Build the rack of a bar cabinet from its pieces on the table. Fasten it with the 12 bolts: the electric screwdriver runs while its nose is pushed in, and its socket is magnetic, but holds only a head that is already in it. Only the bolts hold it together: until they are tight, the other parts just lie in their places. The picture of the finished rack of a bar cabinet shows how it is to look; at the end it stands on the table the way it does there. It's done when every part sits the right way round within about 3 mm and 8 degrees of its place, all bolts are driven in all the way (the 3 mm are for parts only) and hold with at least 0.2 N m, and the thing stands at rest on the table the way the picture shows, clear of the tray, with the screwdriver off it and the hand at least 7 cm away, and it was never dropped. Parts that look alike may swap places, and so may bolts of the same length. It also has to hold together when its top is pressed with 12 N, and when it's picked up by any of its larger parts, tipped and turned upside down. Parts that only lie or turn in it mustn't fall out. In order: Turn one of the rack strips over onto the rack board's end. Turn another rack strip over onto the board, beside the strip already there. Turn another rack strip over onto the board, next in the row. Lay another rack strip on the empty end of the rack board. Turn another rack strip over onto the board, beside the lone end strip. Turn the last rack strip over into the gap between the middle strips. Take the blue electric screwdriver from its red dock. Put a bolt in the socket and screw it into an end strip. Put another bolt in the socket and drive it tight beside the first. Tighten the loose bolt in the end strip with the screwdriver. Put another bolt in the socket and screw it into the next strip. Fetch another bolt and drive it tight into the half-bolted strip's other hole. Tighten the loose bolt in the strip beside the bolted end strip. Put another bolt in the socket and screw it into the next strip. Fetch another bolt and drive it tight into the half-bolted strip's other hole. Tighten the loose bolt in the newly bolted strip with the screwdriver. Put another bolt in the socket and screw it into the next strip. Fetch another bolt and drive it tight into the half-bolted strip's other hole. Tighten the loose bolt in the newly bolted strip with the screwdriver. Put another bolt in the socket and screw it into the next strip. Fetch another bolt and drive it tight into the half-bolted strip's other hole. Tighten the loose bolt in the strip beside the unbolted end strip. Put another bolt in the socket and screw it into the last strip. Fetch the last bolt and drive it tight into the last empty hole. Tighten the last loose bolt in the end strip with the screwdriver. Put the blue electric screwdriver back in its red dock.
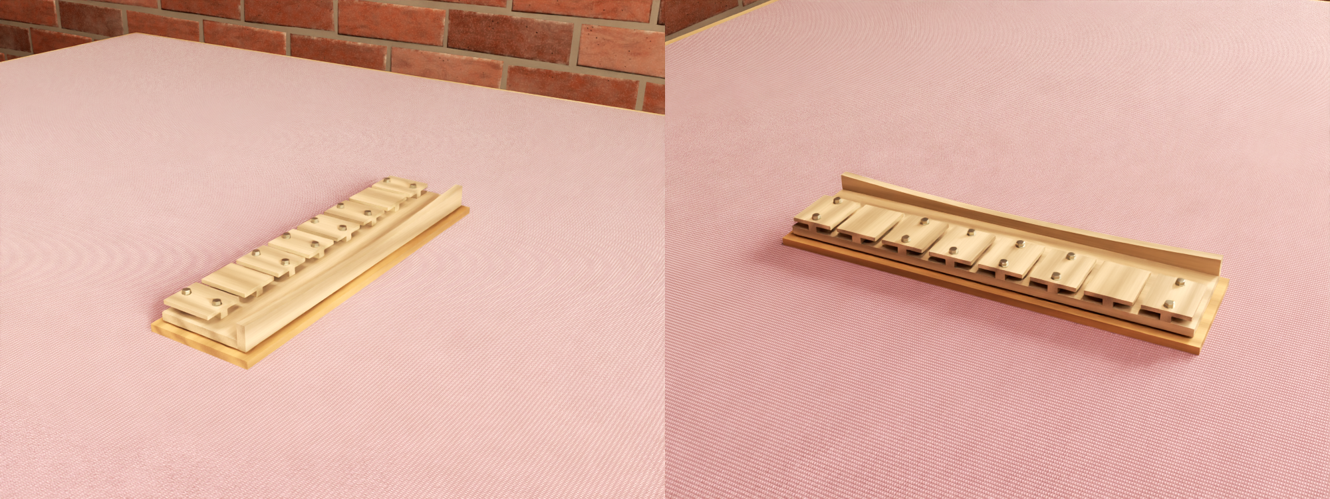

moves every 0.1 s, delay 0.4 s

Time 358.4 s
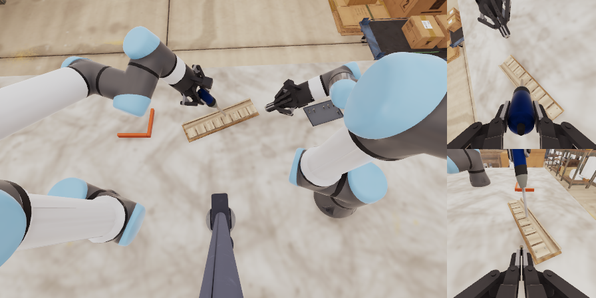C566 R543685375419558495493500600002 L483658370543589517472531409036

L535476505495501496500
L533478505495501496500
L530483503496501496500
L525490502498501497500
L516499501
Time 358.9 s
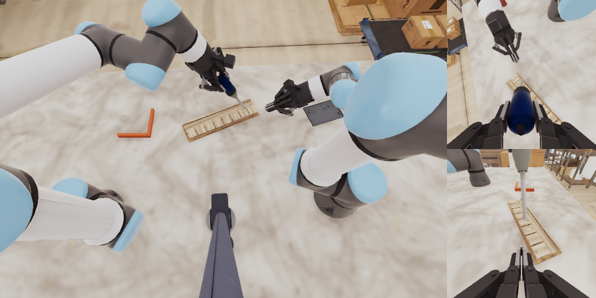C566 R543685375419558495493500600002 L501644372548588508471524407036

L507505501
hold
hold
hold
hold
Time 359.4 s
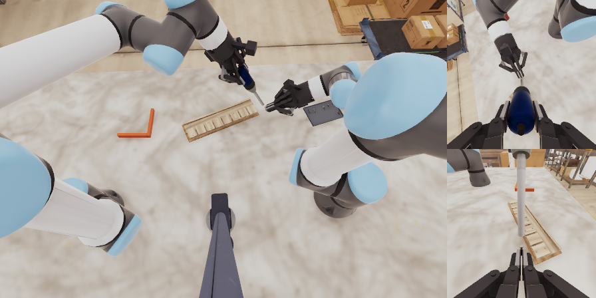C566 R543685375419558495493500600002 L514639373551586503471520407036

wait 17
L501502500
L503506500
L504506499
R500499500 L503504499
L501502500500500500500
L500501500
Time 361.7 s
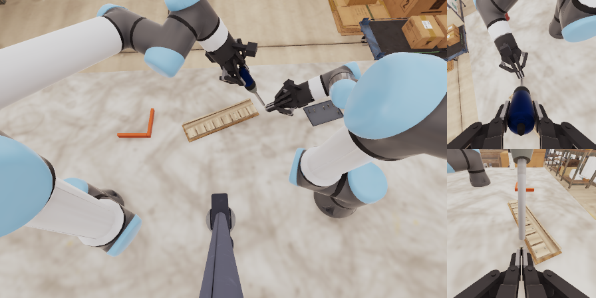C566 R543685375419558495493500600002 L515640374551586503471521407036

L501502500
L502503500
L502505500
L503506500
L503506500
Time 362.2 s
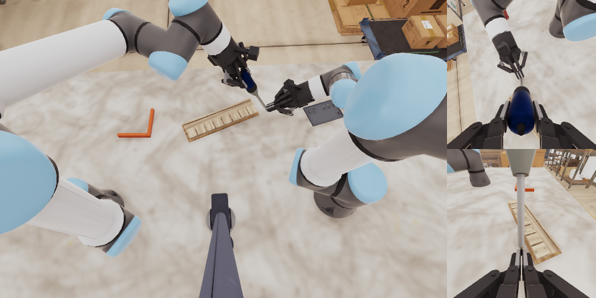C566 R543684375419558495493500600002 L516643373551586503471520407036

hold
hold
hold
L500500501
L498497501
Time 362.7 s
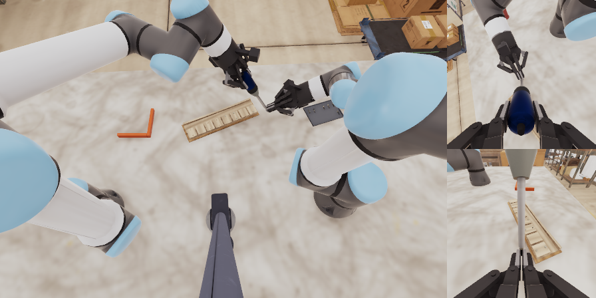C566 R543685375419559494493500600002 L517644373551586503471521407035

L498497501
hold
hold
hold
hold
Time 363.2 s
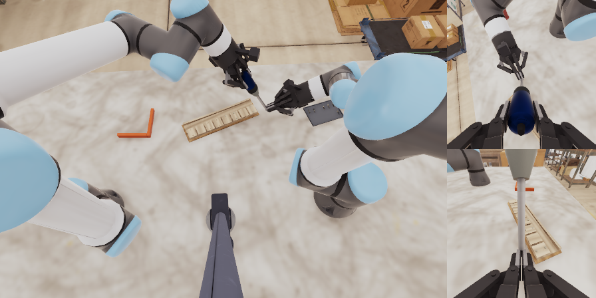C566 R543685375419558495493500600002 L517644373551586503471520407036

hold
hold
hold
L499499500
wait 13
R500501500500500500504
hold
R501500500
R503497500
R506495500
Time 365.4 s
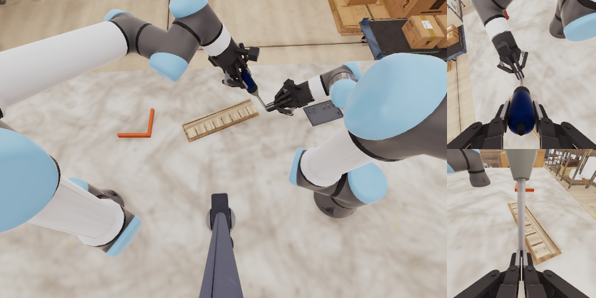C566 R543684375419558495493500600002 L516644374551586503471520407036

R508494500 L497500500
R512494502500501499500 L494501499
R520497505498505496500 L492501499500500501500
R529501507494511493500 L490500499500500503500
R533504508491517489500 L488500499499500507500
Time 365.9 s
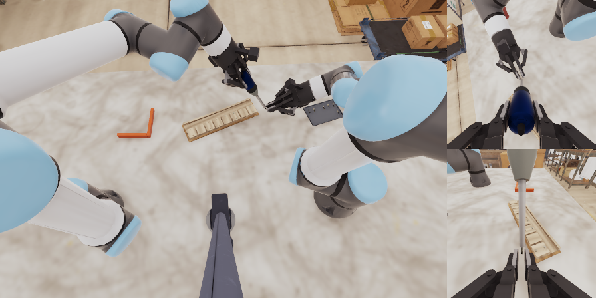C566 R543684375419558495493500600010 L516644374551586503471520407036

R534506508489522485500 L488501499499500510500
R532507508488524484500 L490501499499500512500
R530508507488525484500 L491501498499500514500
R529508506489525483500 L492501499500500515500
R529507506489525483500 L493502500500500515500
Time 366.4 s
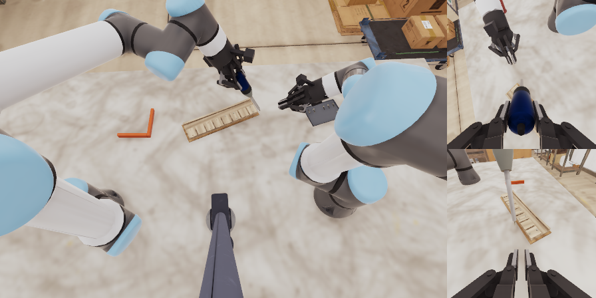C566 R557683378425566503510508599010 L511645373546589502470518406036

R529507506488525483500 L492505500499500514500
R529508506488525483500 L492507499499500513500
R528509507489525483500 L493511499499500511500
R528510507489525483500 L495514499499500508500
R531514507488525483500 L497514500500500504500
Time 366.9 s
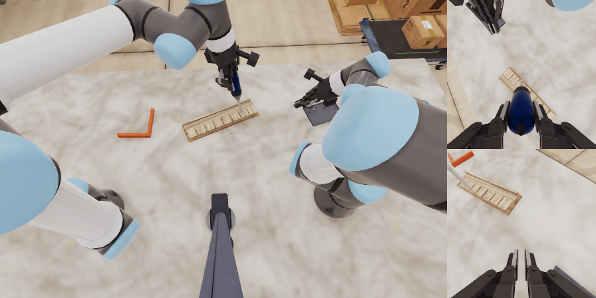C566 R573687382452586514556518581010 L506646373521598501466508406036

R531519506489523484500 L499511500
R524524505492518488500 L500508499500500501500
R516527504495512492500 L500505499
R507523502498506495500 L500502500
R501516501
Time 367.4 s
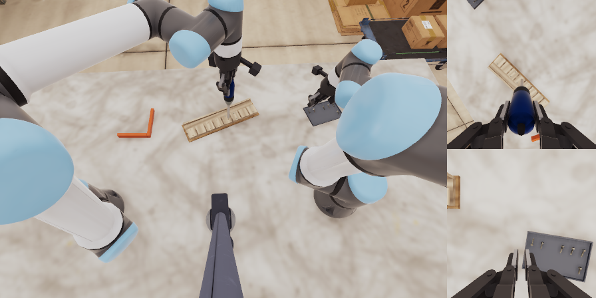C566 R588692385483598509588511546010 L503652372504600499465501406036

R500507500500500499500
hold
R500500500
hold
hold
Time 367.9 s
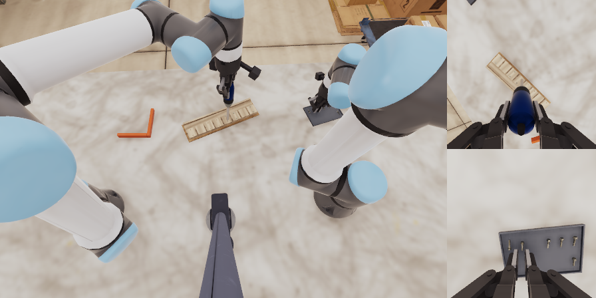C566 R597704387500600500597500523010 L503656372503600500465501406036

hold
hold
hold
hold
hold
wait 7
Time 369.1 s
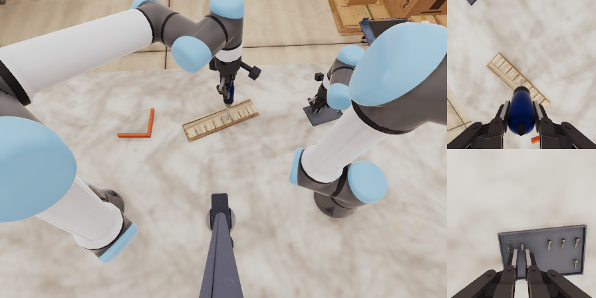C566 R597705387500600500597500523010 L503656372503600500465501406036

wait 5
R500502500 L501500500
R500504501
R500504501 L501501500
R500503500 L500501500
R500503499 L500502499
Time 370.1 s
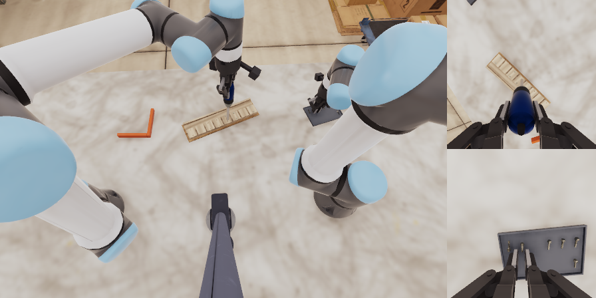C566 R597705387500600500597500523010 L503656372503600500465501406036

L500501500
R500502500
L500499500
R500501501
R500501501
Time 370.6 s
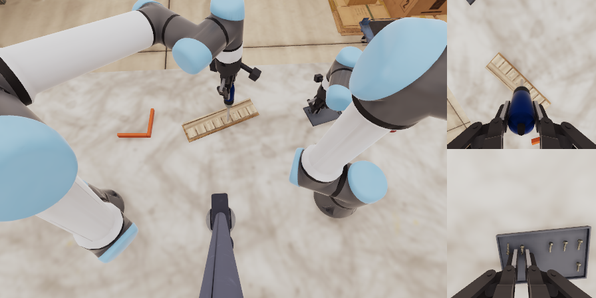C566 R597707387500600500597500523010 L503657372503600500465501406036

hold
hold
hold
hold
hold
hold
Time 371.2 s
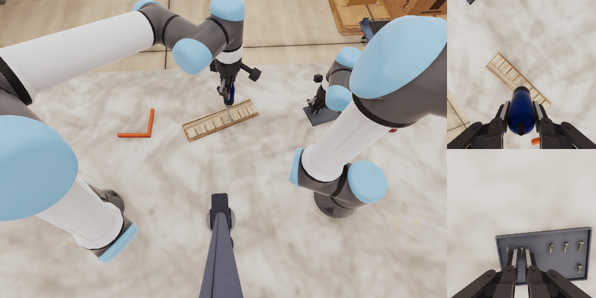C566 R597707387500600500597500523010 L503657372503600500465501406036

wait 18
R500501500500500500490
L500500500
L501501500
L501502501
L501502501
L500501500
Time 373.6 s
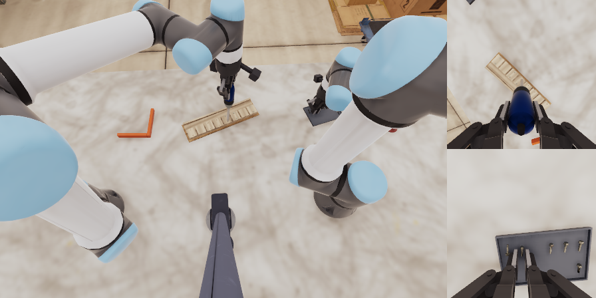C566 R597707387500600500597500523005 L503657372503600500465501406036

L500500500
L500500500
L500501500
hold
hold
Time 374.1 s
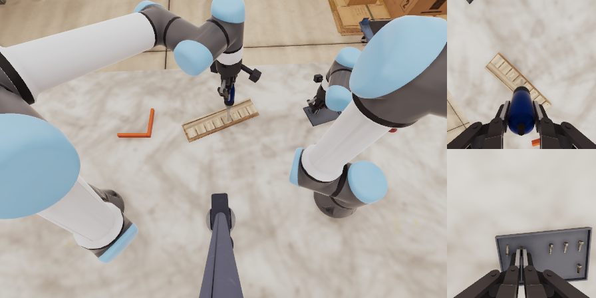C566 R597707388500600500597500523002 L504658372503600500465500406036

hold
hold
hold
hold
hold
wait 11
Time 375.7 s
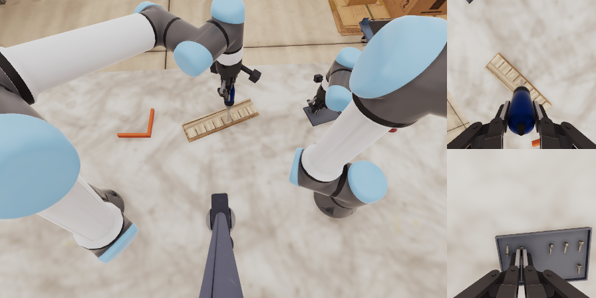C566 R597707388500600500597500523002 L504659372503600500465501406036

hold
hold
hold
hold
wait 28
L501501500
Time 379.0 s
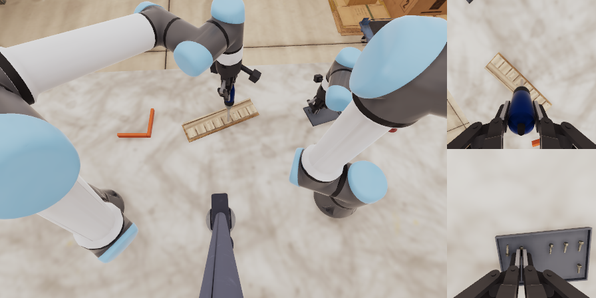C566 R597707388500600500597500523002 L504659372503600500465501406036

hold
hold
hold
hold
hold
hold
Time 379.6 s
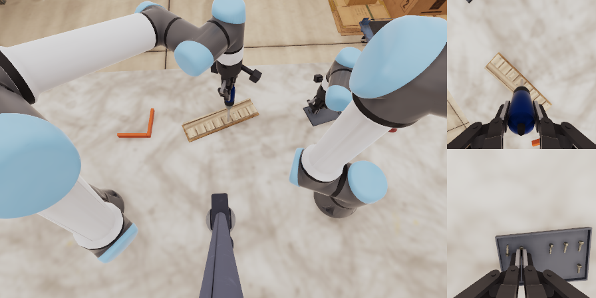C566 R597707388500600500597500523002 L504659372502600500465500406036

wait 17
R500498499 L500502500
R500495499 L500503500
R499489500501499500500 L500504500
R497485500501498502500 L500504500
R490482499502495504500
R483482499504492505500 L500503499
R475484498505489507500
R469487497506486509500 L500503500
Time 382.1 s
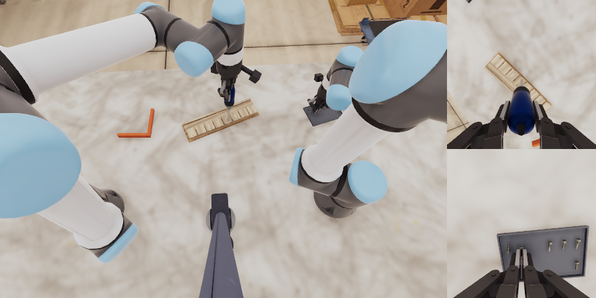C566 R597706387500600500597500523002 L504659372502600500465500406036

R467489497507485510500
R467492496507485511500
R468494496507484511500
R468495496508484512500 L500503500
R470495496508484512500
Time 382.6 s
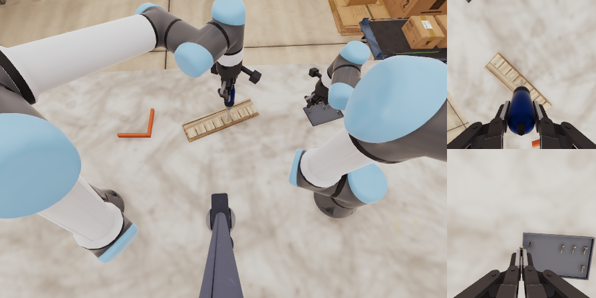C566 R586696386489599508591507540002 L504659372502600500465501406036

R470496496508484511500 L500504500
R471495497508484511500
R471495497508484511500
R472495496507484511500
R471496495507484511500
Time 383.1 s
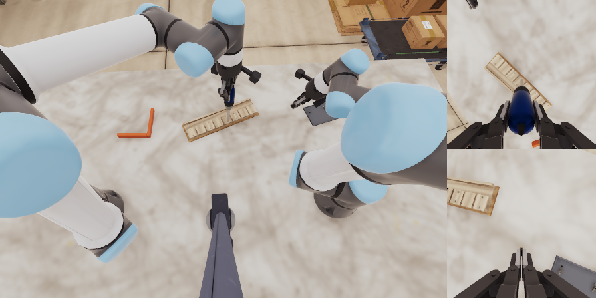C566 R570693384468594514575516564002 L504660372502600500465500406036

R470496496507484512500
R470496497508484512500 L500503500
R470496496508484511500
R469495496507484511500
R468494496507485511500 L500503500
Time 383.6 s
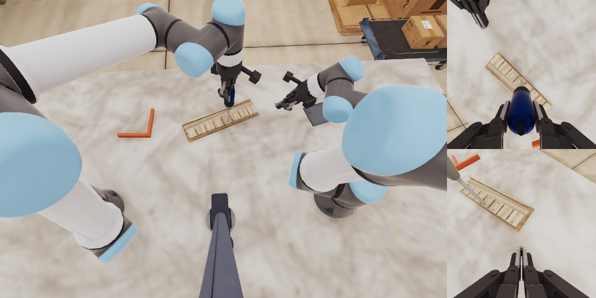C566 R552689381445582513546516588002 L504660372502600499465500406036

R468494495507486510500
R470496495506487509500
R473497496505489508500 L500503500
R477497497504492507500
R482497499503494505500 L500504500
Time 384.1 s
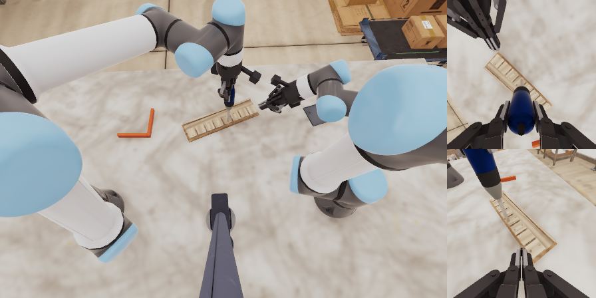C566 R535687379427568504514509599002 L504660372502600499465500406036

R488499500502496503500
R494499500
R498500499
hold
R500500500
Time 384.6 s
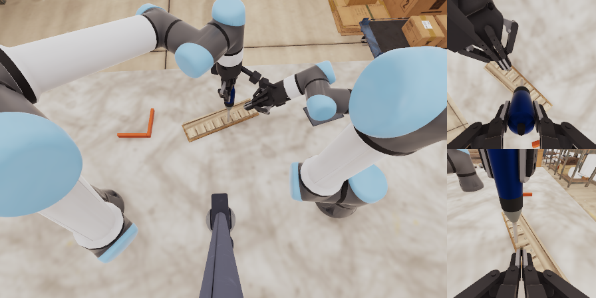C566 R521685377419558495495501600002 L504660372502600499465500406036

hold
hold
hold
L500503499
hold
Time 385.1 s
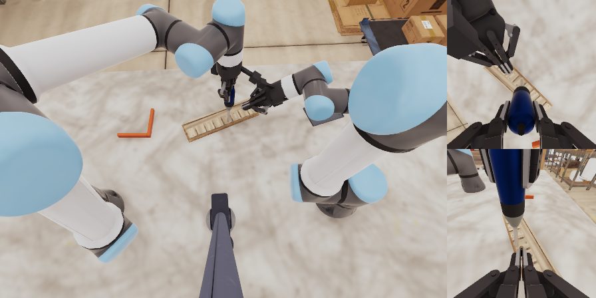C566 R520684377418557495494500600002 L504660372502600499465500406036

L500503500
hold
L500504500
hold
hold
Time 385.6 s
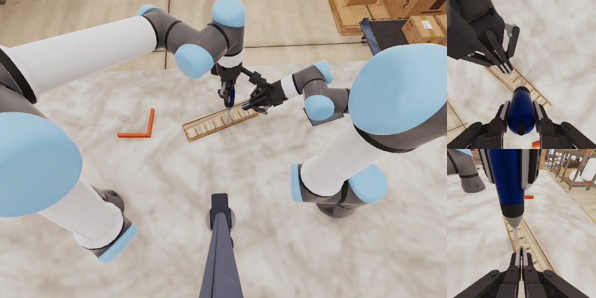C566 R520684377418557495494500600002 L504661372502600500465501406036

hold
L500504500
hold
hold
hold
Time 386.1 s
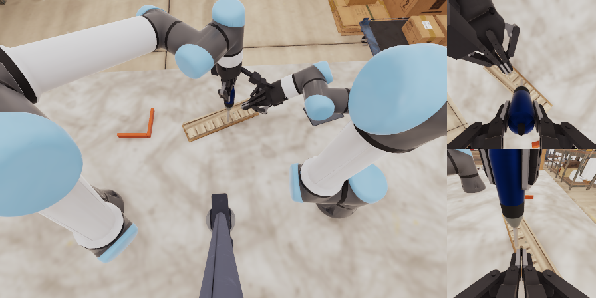C566 R520684377418557495494500600002 L504661372502600499465500406036

hold
hold
hold
hold
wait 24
L497501499501500498500
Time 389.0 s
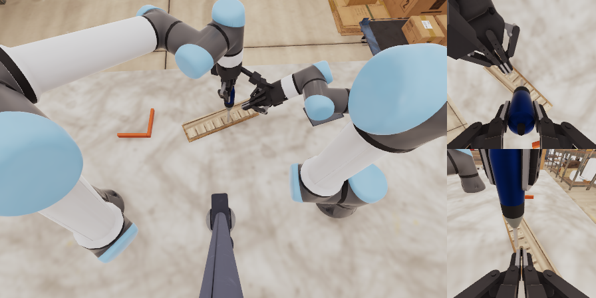C566 R520684377418557495494500600002 L504661372502600499465500406036

L494499497502500496500
L489499495503500494500
L485501494504500492500
L483502493504500490500
L483503493504500490500
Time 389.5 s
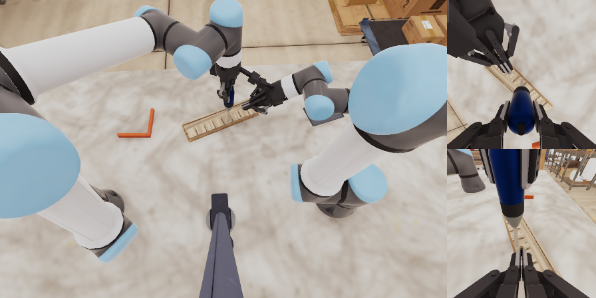C566 R520684377418557495494500600002 L503661372504600500465502406036

L483504493504500491500
L484505493505500491500
L484505493505500491500
L485505494504499492500
L486505495504499492500
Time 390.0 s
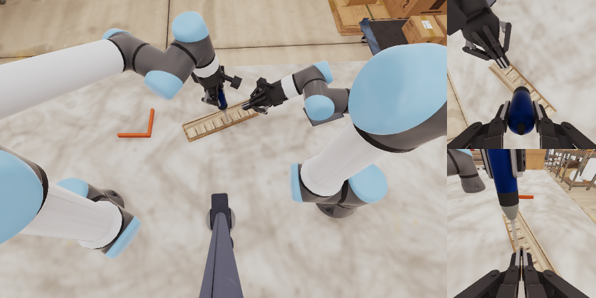C566 R520684377418557495494500600002 L495661368523597508467516407036

L488504495504500493500
L492500497
L496495499
L503486503498500505500
L512480509495500511500
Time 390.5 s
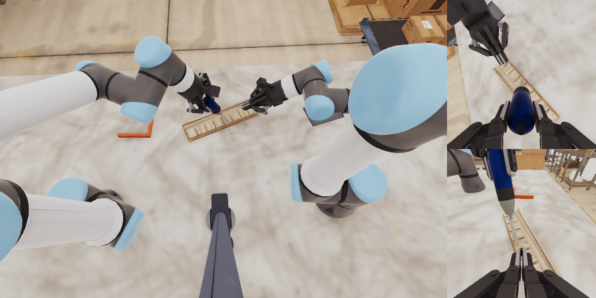C566 R520684377418557495494500600002 L486664365542589517472530409036

L522479518492500517500
L529483525490500521500
L530490527491500520500
L527498525492500517500
R500500500500500501500 L516505516495500510500
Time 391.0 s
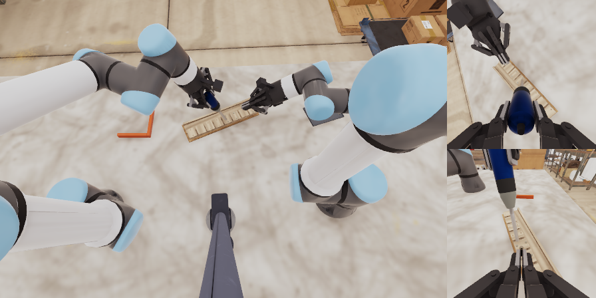C566 R520684377418558495494500600002 L488658367532594513469523408036

L506507506
L500504501
hold
hold
L500499500
